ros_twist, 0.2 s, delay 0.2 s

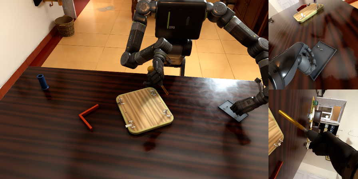R 545 -168 270, 47 -70 -54, 85 53 6, 0, tips 17 58 117, 25 47 122, 5 41 119, -10 39 73, -21 37 70. L 443 366 22, -26 -3 -97, -25 97 4, 0, tips 18 -35 106, 18 -58 108, 7 -44 74, -10 -40 66, -21 -39 60. Base. Camera 1302 -142 943, -73 -8 -68, -11 99 -1

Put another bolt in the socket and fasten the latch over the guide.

right_twist: {linear: {x: 0.002, y: -0.001, z: 0.000}, angular: {x: 0.00, y: 0.00, z: 0.00}}
right_gripper: {position: 0.000}
right_thumb: {thumb_x: 0.000, thumb_y: 0.000, thumb_z: 0.000}
right_index: {index_x: 0.000, index_y: 0.000, index_z: 0.000}
right_middle: {middle_x: 0.000, middle_y: 0.000, middle_z: 0.000}
right_ring: {ring_x: 0.000, ring_y: 0.000, ring_z: 0.000}
right_little: {little_x: 0.000, little_y: 0.000, little_z: 0.000}
left_twist: {linear: {x: -0.018, y: -0.083, z: 0.008}, angular: {x: -0.09, y: -0.01, z: -0.63}}
left_gripper: {position: 0.001}
left_thumb: {thumb_x: 0.000, thumb_y: 0.000, thumb_z: 0.000}
left_index: {index_x: 0.000, index_y: 0.000, index_z: 0.000}
left_middle: {middle_x: 0.000, middle_y: 0.000, middle_z: 0.000}
left_ring: {ring_x: 0.000, ring_y: 0.000, ring_z: 0.000}
left_little: {little_x: 0.000, little_y: 0.000, little_z: 0.000}
cmd_vel: {linear: {x: 0.000, y: 0.000}, angular: {z: 0.00}}
